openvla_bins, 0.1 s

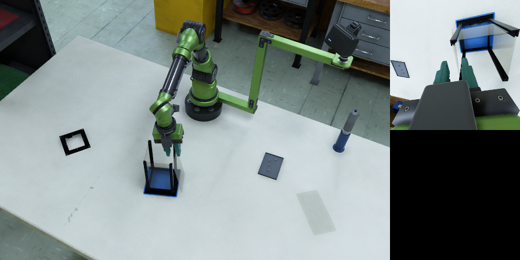R -76 75 1413, 14 65 74, -98 0 18, 26. Camera 1326, 1 -65 -76

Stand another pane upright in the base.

128 128 129 128 128 128 72
